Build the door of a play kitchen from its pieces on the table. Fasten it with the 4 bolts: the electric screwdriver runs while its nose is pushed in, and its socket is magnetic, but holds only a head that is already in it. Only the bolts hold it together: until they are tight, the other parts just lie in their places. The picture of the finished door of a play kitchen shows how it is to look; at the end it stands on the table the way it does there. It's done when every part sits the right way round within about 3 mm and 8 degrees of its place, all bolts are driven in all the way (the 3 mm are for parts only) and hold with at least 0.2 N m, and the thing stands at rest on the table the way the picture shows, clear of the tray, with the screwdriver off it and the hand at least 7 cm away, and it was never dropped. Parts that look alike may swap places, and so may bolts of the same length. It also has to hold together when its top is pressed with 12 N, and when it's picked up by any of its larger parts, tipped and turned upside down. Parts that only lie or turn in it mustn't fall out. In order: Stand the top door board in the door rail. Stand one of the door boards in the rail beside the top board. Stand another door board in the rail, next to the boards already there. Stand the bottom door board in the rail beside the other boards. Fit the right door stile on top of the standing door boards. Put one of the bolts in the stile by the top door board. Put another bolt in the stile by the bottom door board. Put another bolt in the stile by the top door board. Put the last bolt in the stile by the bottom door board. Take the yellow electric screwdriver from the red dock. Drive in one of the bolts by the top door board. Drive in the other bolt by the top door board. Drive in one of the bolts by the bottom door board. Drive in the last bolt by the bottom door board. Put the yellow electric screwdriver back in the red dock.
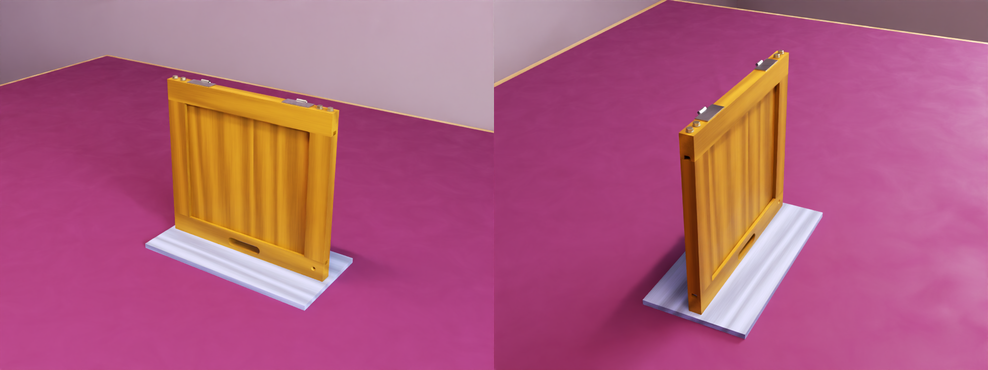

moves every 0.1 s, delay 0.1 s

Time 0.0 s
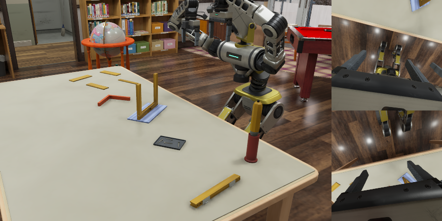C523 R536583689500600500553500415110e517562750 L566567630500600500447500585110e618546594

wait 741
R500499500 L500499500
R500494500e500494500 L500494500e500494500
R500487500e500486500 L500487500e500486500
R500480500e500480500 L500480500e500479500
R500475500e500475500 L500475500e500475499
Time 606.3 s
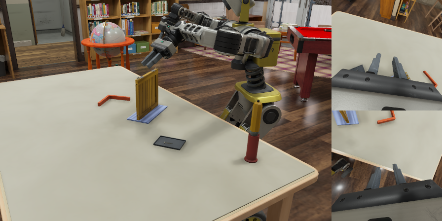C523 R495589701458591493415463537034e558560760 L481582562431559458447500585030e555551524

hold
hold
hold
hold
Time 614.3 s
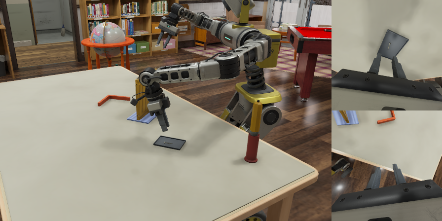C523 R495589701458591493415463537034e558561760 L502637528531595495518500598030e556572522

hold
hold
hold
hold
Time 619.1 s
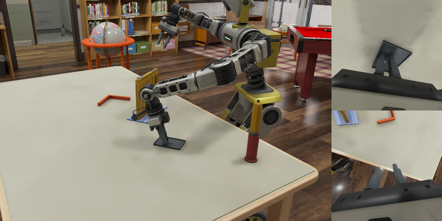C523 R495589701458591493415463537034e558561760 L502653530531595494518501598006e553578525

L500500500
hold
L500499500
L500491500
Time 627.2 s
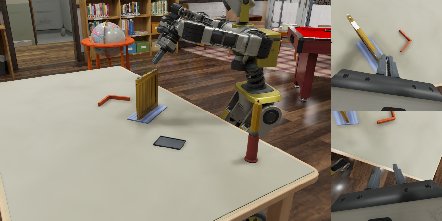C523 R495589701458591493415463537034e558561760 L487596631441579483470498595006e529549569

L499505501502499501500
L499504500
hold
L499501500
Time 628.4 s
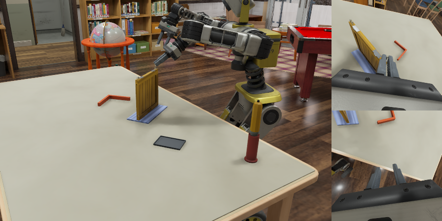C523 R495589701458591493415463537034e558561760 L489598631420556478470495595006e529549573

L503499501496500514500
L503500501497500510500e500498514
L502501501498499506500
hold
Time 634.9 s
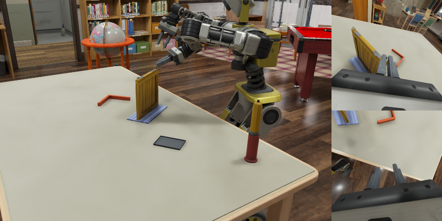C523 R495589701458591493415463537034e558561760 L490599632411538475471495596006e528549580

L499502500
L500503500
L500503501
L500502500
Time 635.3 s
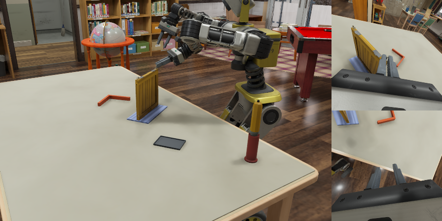C523 R495589701458591493415463537034e558561760 L490600632411538475471495595006e528550581

hold
hold
hold
hold
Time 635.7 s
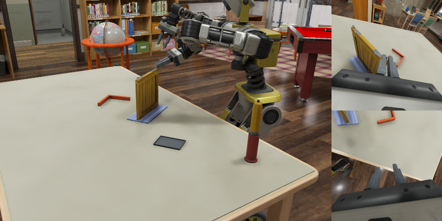C523 R495589701458591493415463537034e558561760 L490600632411538475471495595006e528550580

hold
hold
hold
hold
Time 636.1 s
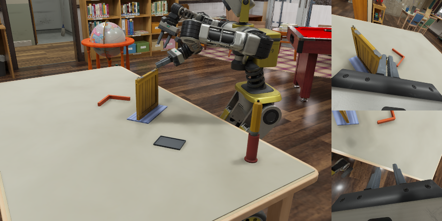C523 R495589701458591493415463537034e558561760 L490600632411538475471495595006e528550580

hold
hold
hold
hold
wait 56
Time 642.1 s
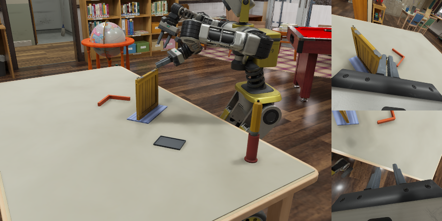C523 R495589701458591493415463537034e558561760 L490600632411538475471495595006e528550580

hold
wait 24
L500500500500500500515
L500500500500500500506
hold
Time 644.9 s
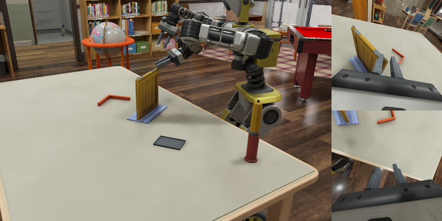C523 R495589701458591493415463537034e558561760 L490600632411538475471495595021e528550580

R500496500 L500497500
R500492500 L500492499
R500491500 L500485499
R500493499 L501479499e505481497
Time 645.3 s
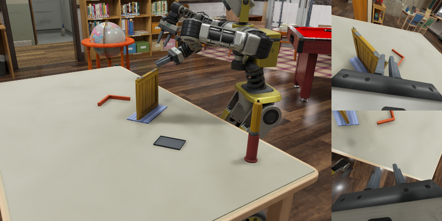C523 R495586701458591493415463537034e557560760 L490596632411538475471495596012e529548579

R500496500 L503475494500501499500e509471493
R500498500 L505472488500501497500
L508472478501501494500e511478469
L510474468501501492500
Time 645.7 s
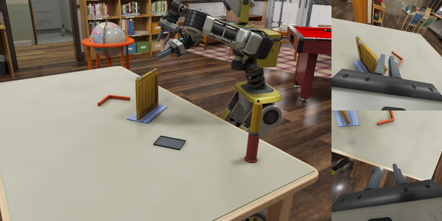C523 R495585701458591493415463537034e557560760 L492585626412542476472496596012e533537572

L512477462501501491500
L513479460501501491500e522488449
L513481459501501490500
L513482459501501490500
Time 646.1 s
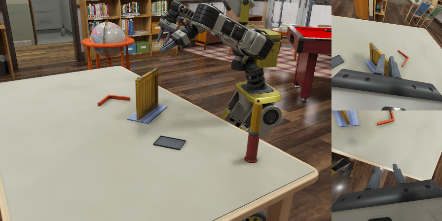C523 R495585700458591493415464537034e557560760 L497577611418552479473497596012e539533555

L513485457502502490500
L513488455502502489500e537504451
L514493454501501489500
L515497454501501489500
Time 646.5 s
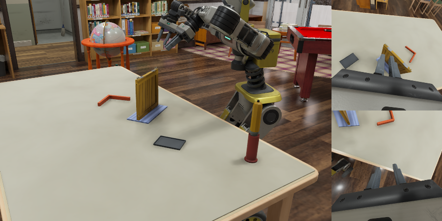C523 R495585700458591493415463537034e557560760 L503570592426565482476499597012e553533533

L515501454502502489500
L515503453502502489500
L515507454502502489500
L516511456501502489500
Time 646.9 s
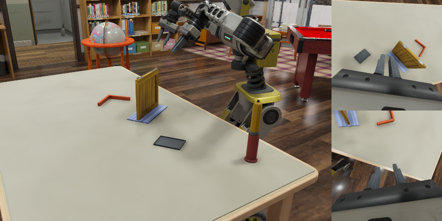C523 R495585700458591493415463537034e557560760 L511572570439578487479500598012e576544514

L516515456501502489500
L515519455502502490500
L514520458502502491500
L514520463501502491500
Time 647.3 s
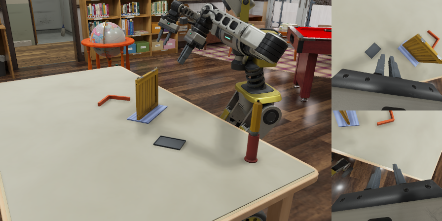C523 R495585700458591493415463537034e557560760 L517579551451587492483500599012e592555507

L511516473501501493500
L507512483500501495500
L504507491
L501503497500500499500
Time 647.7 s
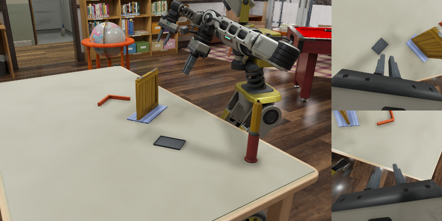C523 R495585700458591493415463537034e557560760 L521585543458590493485500599012e599559506

hold
hold
hold
hold
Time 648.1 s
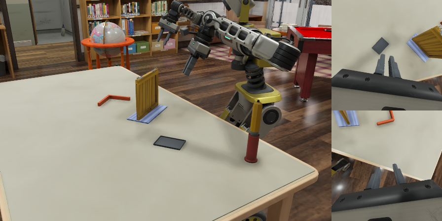C523 R495585700458591493415463537034e557560760 L521585543458591493485500599012e599559506

hold
B500500501
R499500498500499500500 L502500499 B499500505
R497500495 L504500496500499500500 B499500512
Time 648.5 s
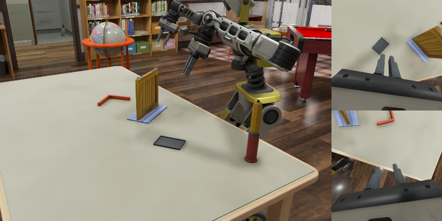C523 R494585700458591493414463536034e556560759 L522585542458591493484500599012e600559506

R495500492500498500500 L507499493500497500500 B498500519
R494500489500497500500 L509500492500497500500 B498500526
R495500489500497500500 L511500492500497500500 B497500532
R495500488500497500500 L511500492500497500500 B497500538
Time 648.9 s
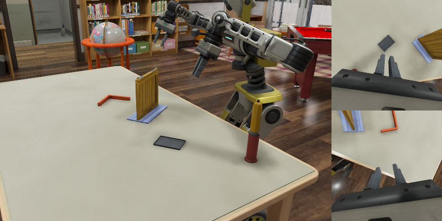C523 R490585689459591489411464528034e548559756 L532585535459590489475500597012e610560506

R495500488500497500500 L510500493500497500500 B496500544
R495500488500497500500 L510500494500497500500 B496500550
R496500489500497500500 L511500494500497500500 B495500555
R498500489 L511500495500498500500 B495499560
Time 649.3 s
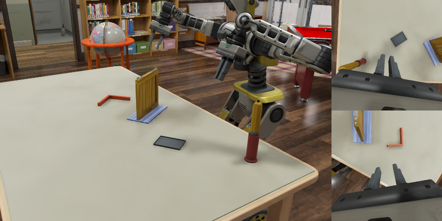C523 R484585668462591481407464512034e530558744 L553585524461590482457500590012e633562510

R498500490500498501500 L510500496500498500500 B494499565
R498500490500497501500 L509500497500498500500 B494500569
R500500490 L509500497500498500500 B494500573
R501500491500498500500 L509500497500498500500 B494499576
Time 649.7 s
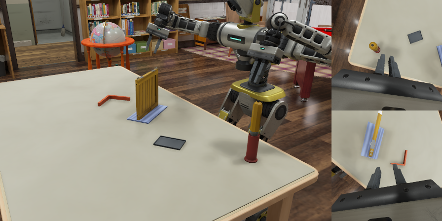C523 R483585635468590472408463487034e506558719 L588585515467590472435500576012e672564524

R500500493 L507500499500498500500 B493499579
R501500495500499500500 L506500500 B493500581
R502500495500499500500 L506500499500499500500 B493500583
R501500495500499500500 L505500499500498500500 B493499584
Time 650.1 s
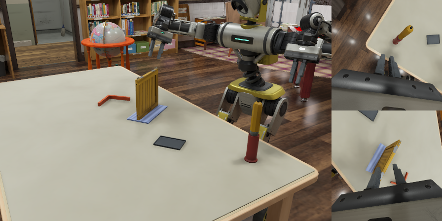C523 R491585604476591465415463463034e491557691 L624585515476590465417500556012e702566547

R500500497500499500500 B492499585
R500500499 L501500501 B492500585
R501499499 L502500501 B493500584
R501499500 L501500500 B493499583
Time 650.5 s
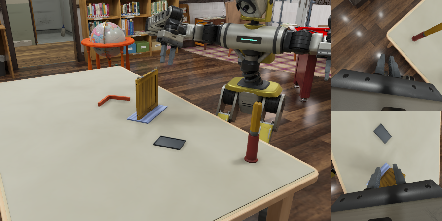C523 R507585576486591460427463442034e485557660 L659585525486590459405500532012e725566576

R499500501 L498500500 B493499582
R498500503 L497500499 B493499580
R498500503 L498500498500501500500 B493500578
R497500503500501500500 L497500498 B494500575
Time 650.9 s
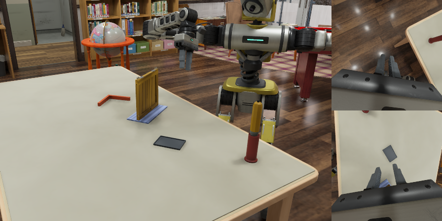C523 R527585556496591458443463426034e485557633 L686585542496590457400500509012e739566607

R497500504 L496500498500501500500 B494500571
R495500504500502500500 L494500496501502499500 B494499567
R493500505 L493500495 B495499562
R492500505499502500500 L493500494500502500500 B495500557
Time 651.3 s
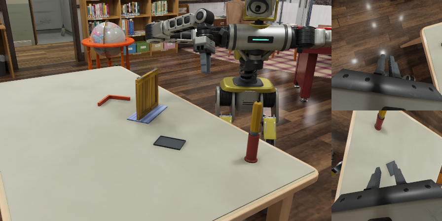C523 R545585544504591458458463417034e490558611 L704585560504591458400501491012e745564633

R493500505500502500500 L493500493 B495500552
R493500505500502500500 L494500493500502500500 B496500548
R491500505500502500500 L493500493500503500500 B497500542
R490501505500503500500 L493500491500503500500 B497500535
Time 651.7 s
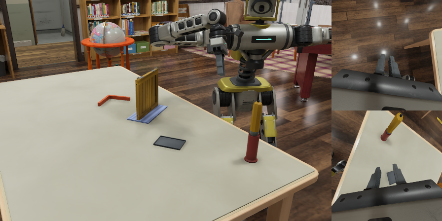C523 R557585538509591458468463413034e495558598 L714585572509591458402500480012e746563650

R489500506500503500500 L492500490500503500500 B497500528
R488500506500503500500 L491500490500503500500 B498500522
R488500505500503500500 L491500490500503500500 B499500516
R488500505500503500500 L492500490500503500500 B499500509
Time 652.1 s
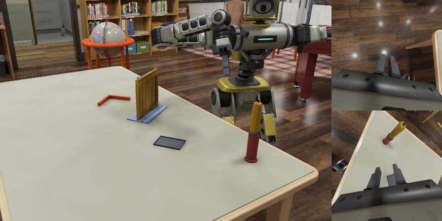C523 R560585538510590459470463412034e497559595 L716585576510591459403500477012e746561656

R488500506500503500500 L492500490500503500500
R489500506500503500500 L493500491
R492500504 L494500493500502500500
R496500502 L497500496
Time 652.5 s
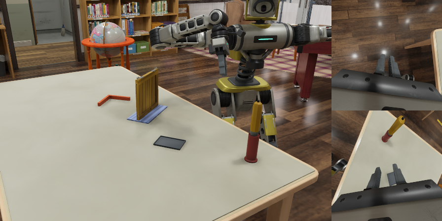C523 R556585540509590458467463413034e495560599 L713585572509591459402500480012e746559652

hold
R500500500 L500500500
hold
R499500500
L500500500
hold
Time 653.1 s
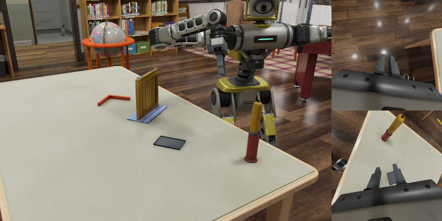C523 R556585540509590458467463413034e494561600 L713585572508591458402500481012e746559652

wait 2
B499500500
B493500500
B481500500
B468500499
R499499503 L499499502 B457500499
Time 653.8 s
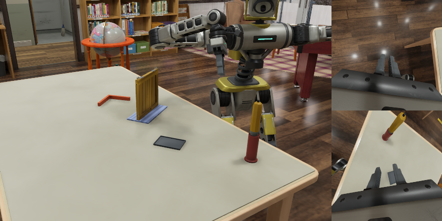C523 R555585545509591459467463413034e493561607 L712585577508591459402500481012e745559659

B448500499
B441500499
R499499501 B437500498
L499499500 B436500498
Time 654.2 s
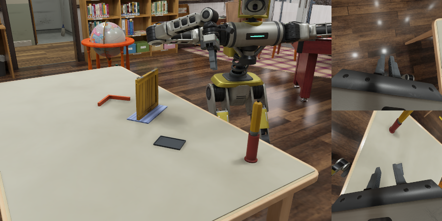C523 R550585568508591458467463413034e488561632 L707585599508591458402500481012e740559682

B438500498
B441500499
L501500500 B447500499
R501500500 B456500499
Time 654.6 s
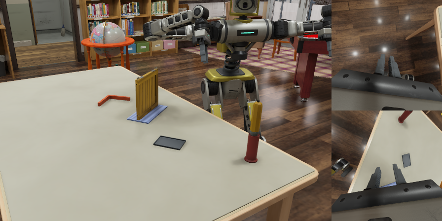C523 R544585595508590458466463413034e483561658 L701585625508591458402500482012e735559707

R501501499 B467500499
R501501498 L501501499 B479500500
R501501498 B491500500
R500501499 L500501498 B500500496
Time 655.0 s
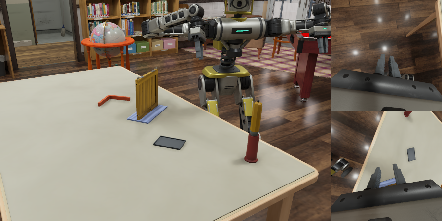C523 R541585608508590458466463414034e481561668 L699584638508590458402500482012e733559717

R497501500500501500500 L498501495500501500500 B504500489
R492500504500502500500 L494501492500502500500 B506500481
R488500508500503500500 L491500491500503500500 B507500472
R487500508500504500500 L489500489500504500500 B510500464
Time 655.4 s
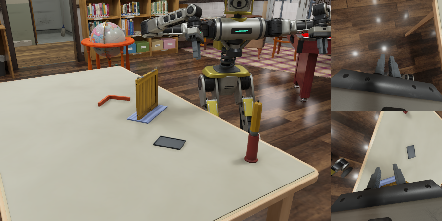C523 R537585609506590458462463415034e479561672 L696585632506590458401500486012e733559710

R486500509500504500500 L488500488500504500500 B512500457
R487500509501503500500 L488500489500504500500 B514499450
R488500509501503500500 L488500491500503500500 B516499443
R489500509500503500500 L488500492500503500500 B518499437
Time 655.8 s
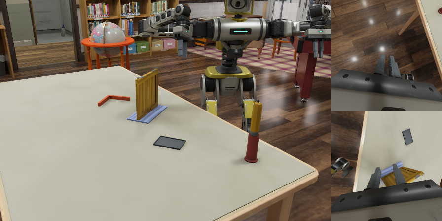C523 R516585619498591458446463425034e472563694 L676585609497591458400500507012e728557673

R492500509500503500500 L489500492500503500500 B519499432
R493500509500503500500 L490500494500503500500 B520498427
R494501508500503500500 L491500496500502500500 B522498424
R495501507500502500500 L492500497500502500500 B523499421
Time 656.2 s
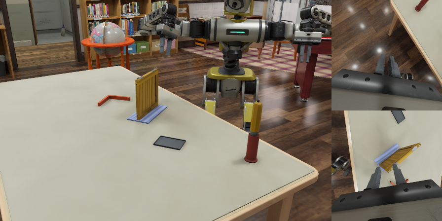C523 R495585635487590459428463441034e472564719 L647585585486591460405500532012e713556635

R497500506 L494500497 B523499419
R498499505500501500500 L495500498500501500500 B523498417
R498500504 L496499500499501500500 B524498417
R498501503500501500500 L497500500 B524498417
